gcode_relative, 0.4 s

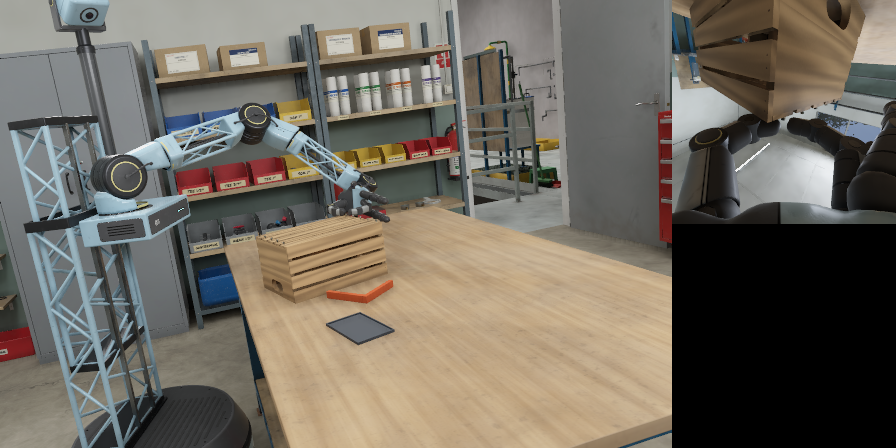R 732 95 931, -19 -98 -11, 98 -19 -5, 7, tips 0 -17 158, 30 125 157, 0 14 160, -30 125 157. Base. Camera 860 -1593 1250, -10 97 -20, 99 7 -13

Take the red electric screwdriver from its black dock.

G91 G1 X-0.6 Y2.4 Z1.6 A1.0 B0.4 C0.1 S7.8
